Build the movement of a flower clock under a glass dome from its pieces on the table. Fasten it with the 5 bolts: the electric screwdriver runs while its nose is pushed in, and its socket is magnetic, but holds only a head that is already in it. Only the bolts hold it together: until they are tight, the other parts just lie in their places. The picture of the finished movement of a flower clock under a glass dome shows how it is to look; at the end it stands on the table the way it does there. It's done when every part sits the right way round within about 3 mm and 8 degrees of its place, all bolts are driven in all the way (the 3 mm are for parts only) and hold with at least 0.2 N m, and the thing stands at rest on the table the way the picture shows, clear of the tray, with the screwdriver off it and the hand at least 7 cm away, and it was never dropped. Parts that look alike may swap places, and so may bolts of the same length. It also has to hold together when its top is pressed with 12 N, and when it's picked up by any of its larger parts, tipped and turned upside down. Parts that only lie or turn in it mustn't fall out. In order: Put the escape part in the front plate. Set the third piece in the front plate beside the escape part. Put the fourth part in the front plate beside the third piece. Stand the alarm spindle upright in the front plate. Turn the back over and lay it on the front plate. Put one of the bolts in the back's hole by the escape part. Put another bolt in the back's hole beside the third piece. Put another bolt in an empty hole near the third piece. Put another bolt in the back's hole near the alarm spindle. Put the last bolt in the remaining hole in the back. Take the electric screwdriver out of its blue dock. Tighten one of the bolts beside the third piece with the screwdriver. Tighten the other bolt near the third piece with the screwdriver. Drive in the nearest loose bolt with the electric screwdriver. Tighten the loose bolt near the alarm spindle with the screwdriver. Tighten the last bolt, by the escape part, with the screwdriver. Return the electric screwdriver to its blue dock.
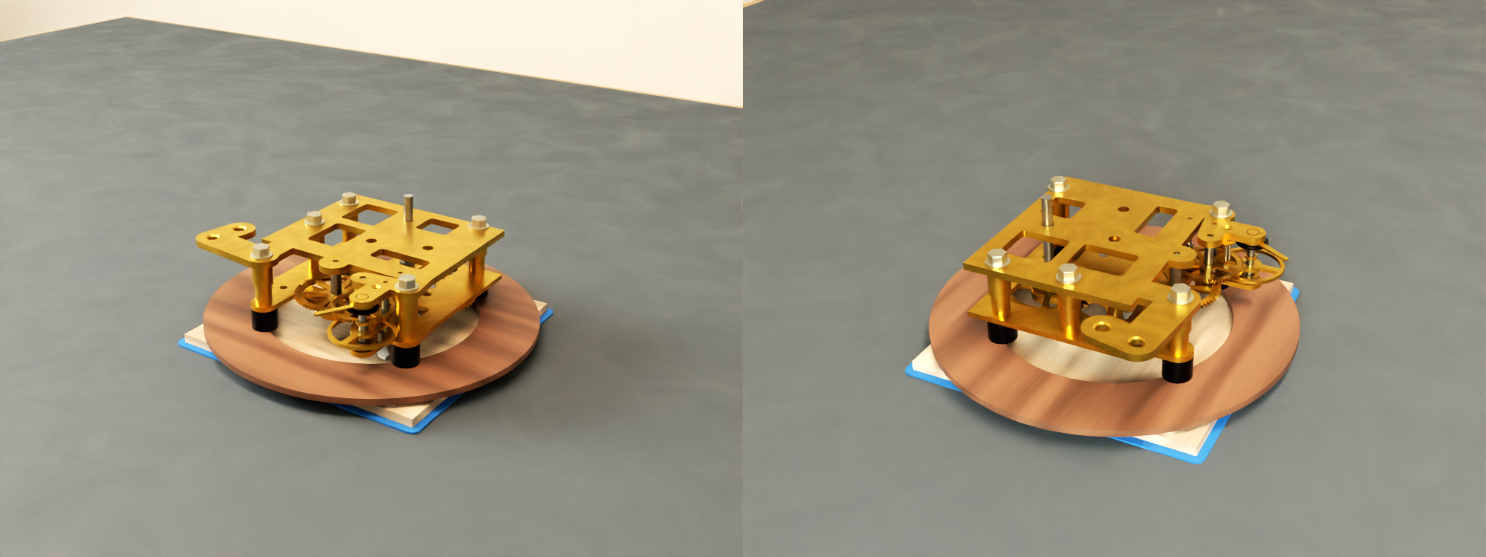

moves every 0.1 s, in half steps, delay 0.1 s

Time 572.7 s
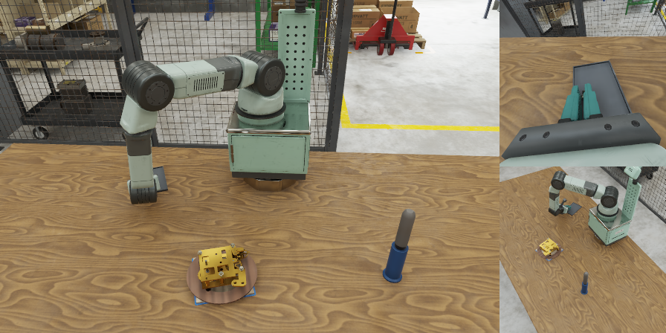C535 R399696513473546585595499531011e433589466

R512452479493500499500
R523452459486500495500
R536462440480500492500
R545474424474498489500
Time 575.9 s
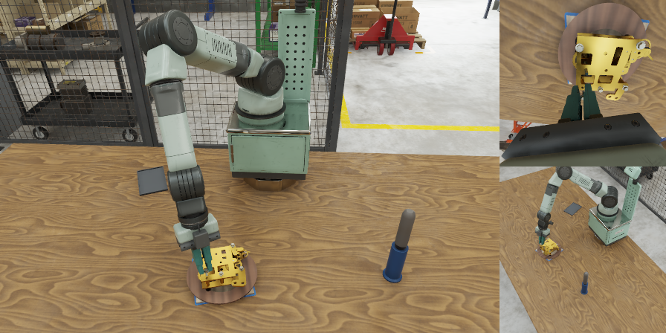C535 R464685401510597478591500541011e450563462

R499504499
R500502500
hold
hold
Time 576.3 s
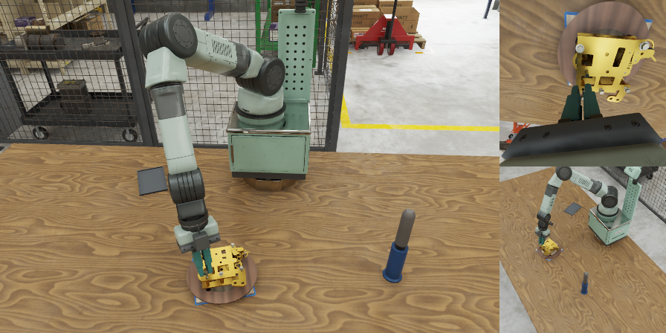C535 R464686401510597478591500541011e450564462

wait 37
R499502501
R499504501
hold
R499502499
R499502499
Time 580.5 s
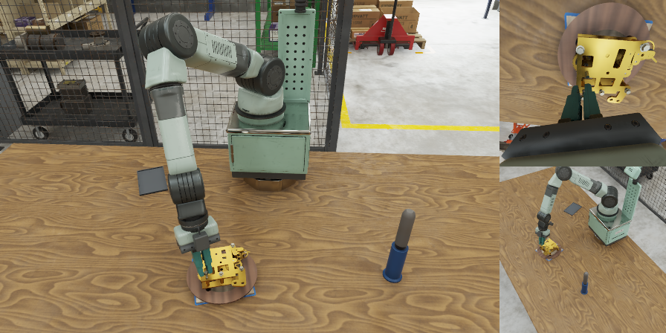C535 R464687401510597478591500541011e450564461

R500502500
R501504501
hold
R500504500
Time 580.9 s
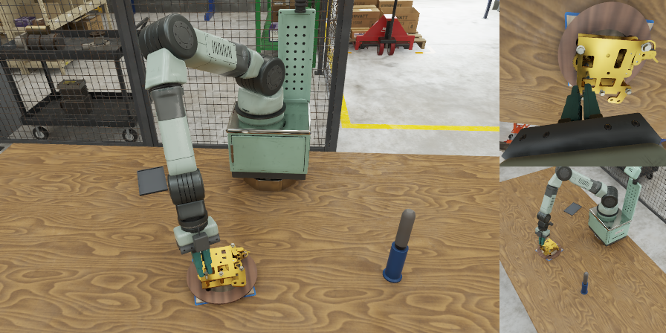C535 R464688401510597478591500541011e450564461

hold
R500504500
hold
R500504500
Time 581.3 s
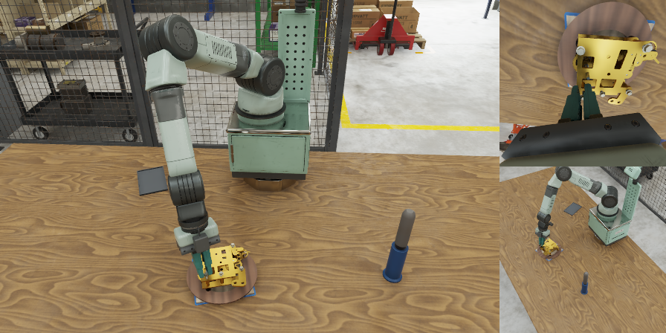C535 R464688401510597478591500541011e450565461

R500504500
hold
hold
hold
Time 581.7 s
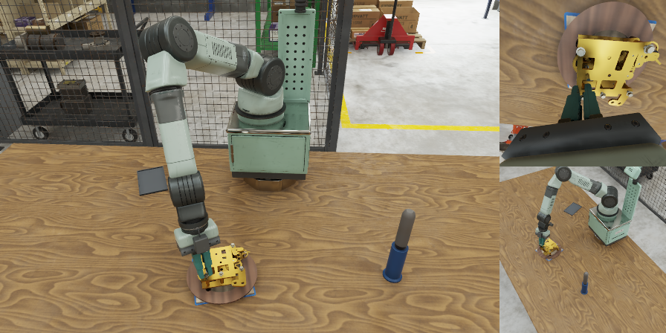C535 R464689401510597478591500541011e450565461

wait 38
R500500500500500500514
R500500500500500500507
hold
hold
hold
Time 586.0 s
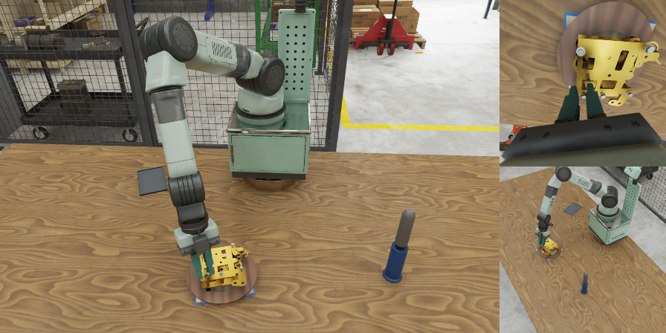C535 R464689401510597478591500541018e450565461

hold
R500498500
R500494500
R499488501
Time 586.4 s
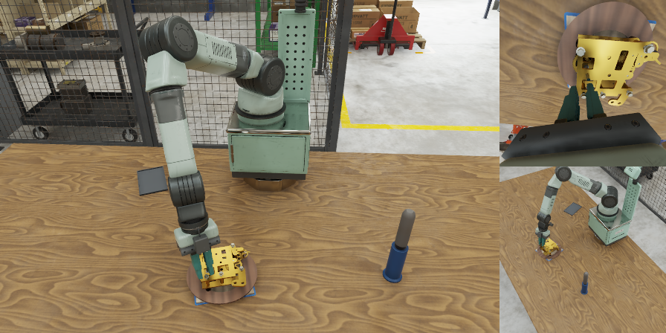C535 R464688401510597478591500541018e450565461

R499480501
R499476501
R500474503
R500476503500500500512
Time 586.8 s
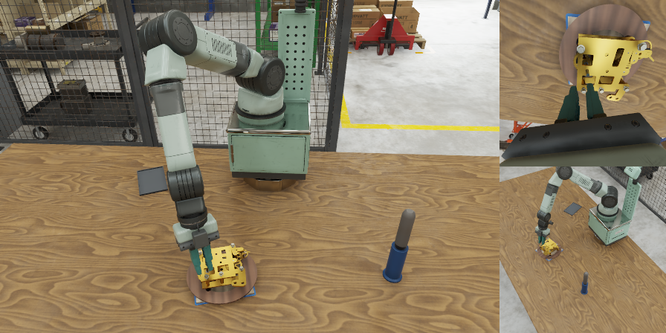C535 R464684402510597478591500541018e450562463

R499478501
R499484501
hold
hold
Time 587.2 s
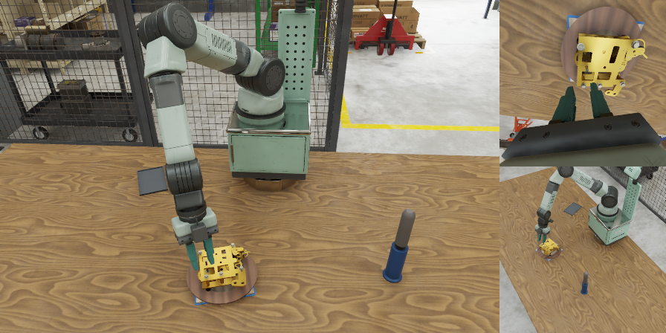C535 R464680402510597478591500541030e450559465

hold
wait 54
R500494500
R500486500
R509478503500504500500
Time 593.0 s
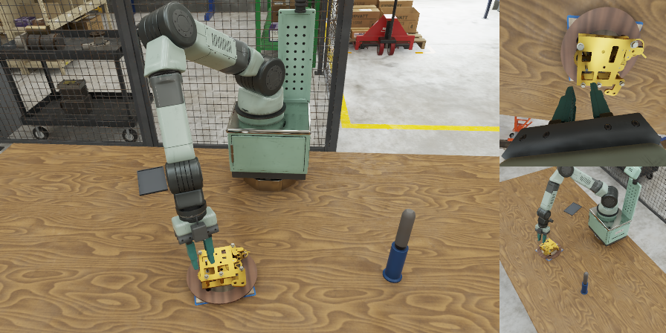C535 R464679402510597478591500541030e450559466

R523472502500506500500
R541468501503510500500
R559464502504516499500
R575464503506520500500
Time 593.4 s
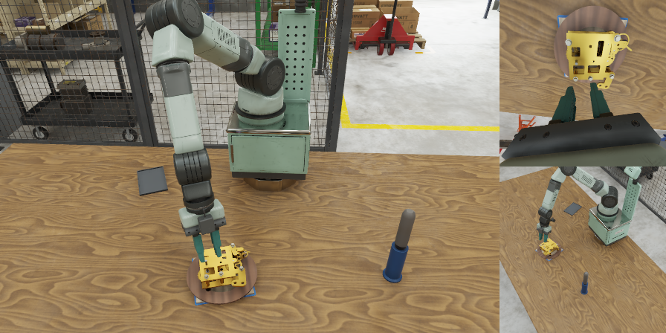C535 R472673402509597479594499534030e457552465

R585464504506522500500
R591462504506524500500e576462493
R593464504506524500500
R599464504507524498522
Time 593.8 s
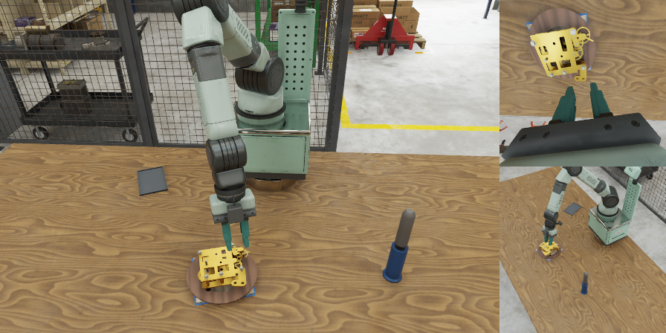C535 R490665403505598481598498518030e474544464

R598466506507524498500
R598466506507526498500
R599468504506524500500
R598468506506524500500
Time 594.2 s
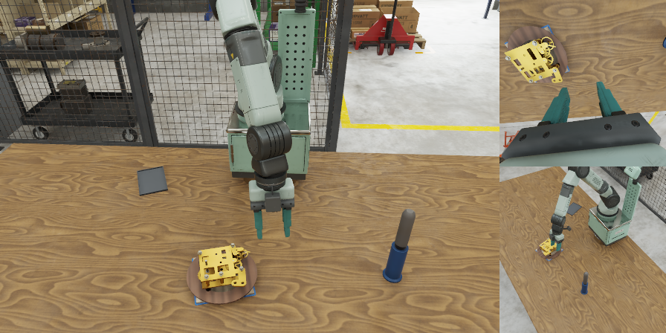C535 R511658404503599485600497499052e490539464

R601468505507524498500
R598470506507524498500
R599470507506524500500
R599470504506524500500
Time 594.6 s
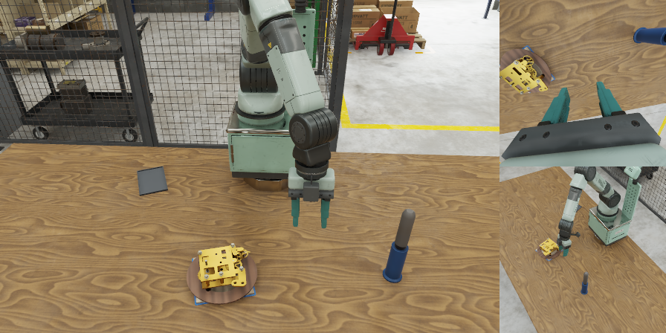C535 R532651406501599489598497482052e504537465

R600472503507526498500e548506496
R602474504507526498500
R601474505506524500500
R605474507504524499500
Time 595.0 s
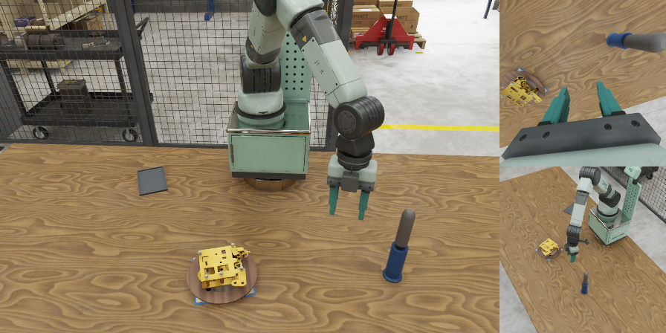C535 R553645407500600494593498464052e515539464

R599478507504524499500
R599480507507524498500
R589484506507522498500
R576492504504518499500
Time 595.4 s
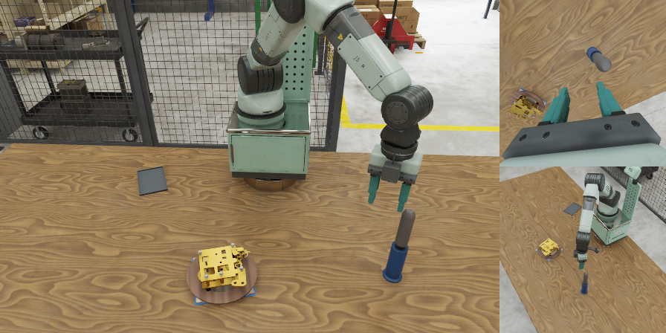C535 R573641408500600498586500448052e526543463

R564502503503514500500
R544512504503510500500
R524520501501506499500
R508522500
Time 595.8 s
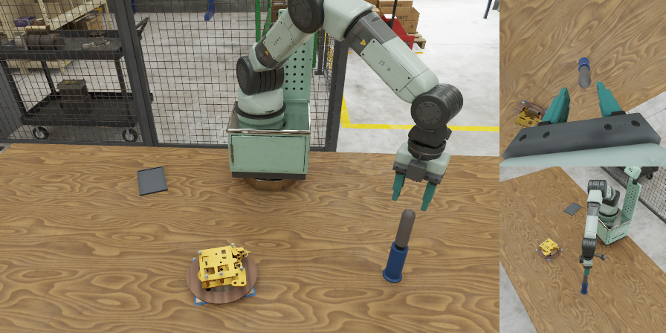C535 R583643409500600501581501442052e533547461

R503518500
R500510500
R499504499
hold
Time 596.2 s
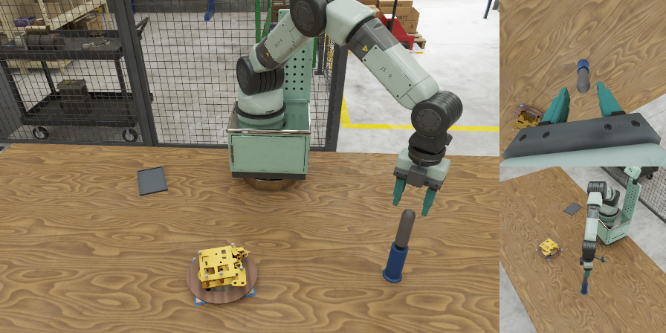C535 R583645409500600500581500441052e533548460

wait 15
R500502500
R500510500
R500520500
R500532500
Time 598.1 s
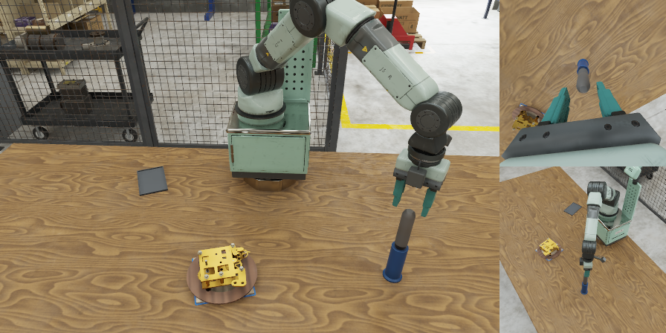C535 R583647408500600500581500441052e534549460

R500544497e504520484
R500558497
R500566500
R500562500
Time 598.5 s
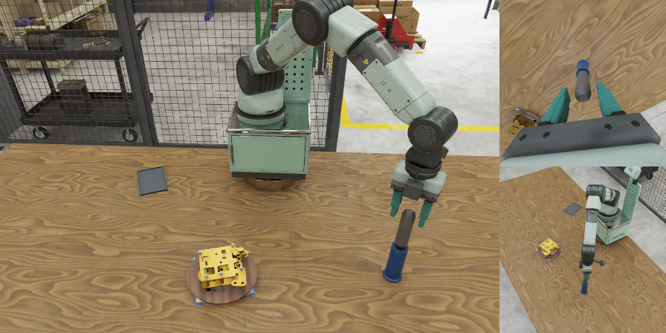C535 R583655408500600500581500441052e535553457

R500548500
R500534500
R500524500
R500518500
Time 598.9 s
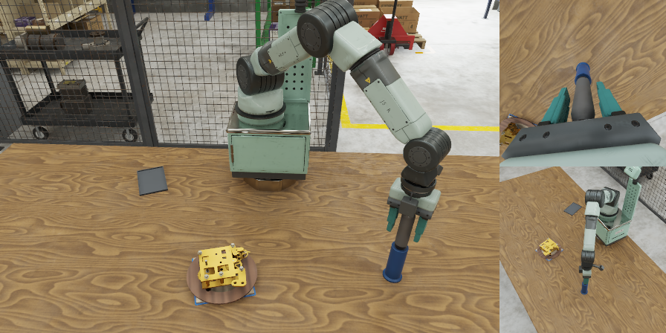C535 R583666408500600500581500441052e537559454

R500512500
R500506500
hold
hold
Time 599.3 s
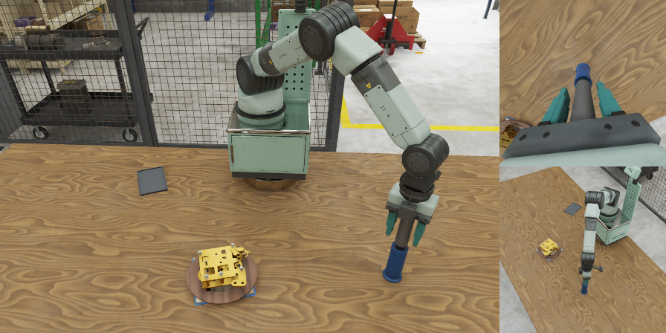C535 R583669408500600500581500441052e538559454

R500500500500500500460
R500500500500500500460
R500500500500500500460
R500500500500500500460
R500500500500500500467
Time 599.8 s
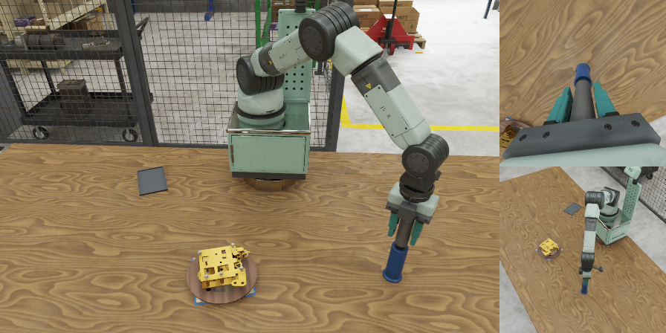C535 R583669408500600500581500441030e538560454

hold
hold
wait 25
R500492500
R500482500
